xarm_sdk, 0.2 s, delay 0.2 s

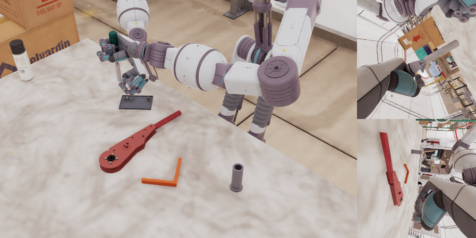R 556 -228 928, 89 1 -46, 3 100 7, 0, tips 24 50 133, 27 68 135, 9 55 79. L 651 -239 1162, 88 -48 -1, 48 87 -9, 0, tips 47 -76 128, 30 -50 81, 7 -50 80. Base. Camera 1337 900 1970, -52 -54 -66, -70 71 -3
right.set_servo_cartesian([555.9, -228.2, 928.2, 170.8, 62.3, 170.4])
right.set_gripper_position(0)
right.move_thumb(23.7, 49.6, 132.8)
right.move_index(27.5, 67.7, 135.3)
right.move_middle(8.6, 55.4, 79.3)
left.set_servo_cartesian([651.1, -239.0, 1162.3, -93.2, 84.8, -122.0])
left.set_gripper_position(0)
left.move_thumb(47.1, -76.2, 128.3)
left.move_index(30.1, -49.8, 81.0)
left.move_middle(7.0, -49.9, 79.9)
base.move(0.0, 0.0, 0.0)

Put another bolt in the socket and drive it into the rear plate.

right.set_servo_cartesian([565.0, -217.8, 936.3, 168.0, 66.9, 175.1])
right.move_thumb(28.6, 67.6, 121.8)
right.move_index(31.4, 50.7, 123.4)
right.move_middle(8.6, 55.4, 78.5)
left.set_servo_cartesian([650.9, -238.9, 1162.8, -96.5, 84.7, -125.3])
left.move_thumb(46.1, -78.8, 126.7)
left.move_index(31.4, -57.9, 74.0)
left.move_middle(6.8, -53.8, 76.9)
base.move(0.0, -0.1, 0.0)
